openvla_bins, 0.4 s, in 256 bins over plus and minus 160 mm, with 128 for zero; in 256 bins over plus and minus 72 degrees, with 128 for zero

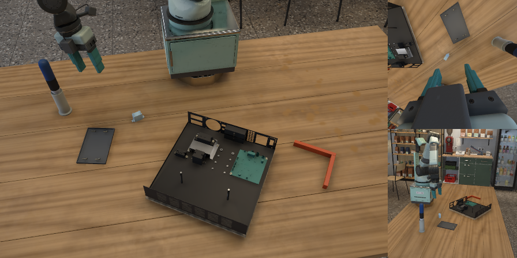R -309 -186 999, 20 68 71, -92 -11 37, 58. Camera 892, -2 -64 -76

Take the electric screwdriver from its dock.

61 101 132 124 90 99 158
